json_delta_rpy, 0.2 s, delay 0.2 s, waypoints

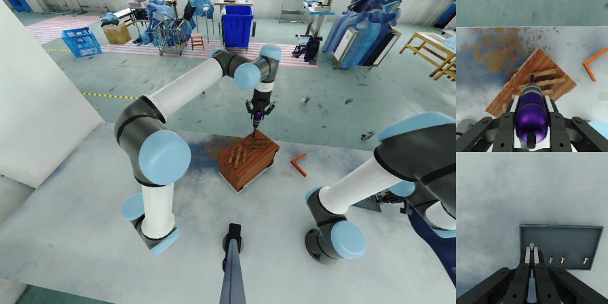R 307 -756 54, 1 0 -100, 8 100 0, 3. L 525 -47 362, -1 1 -100, 0 -100 -1, 35. Camera -87 11 856, 60 9 -80, 15 -99 0

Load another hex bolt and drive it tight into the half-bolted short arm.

{"right": {"position": {"x": 0.0, "y": 0.0, "z": -0.8}, "rotation": {"roll": 0.0, "pitch": -0.1, "yaw": 0.9}, "grip": 0.02}, "left": {"position": {"x": 0.0, "y": 0.0, "z": -5.1}, "rotation": {"roll": 0.2, "pitch": 0.0, "yaw": 0.0}, "grip": 0.30}}
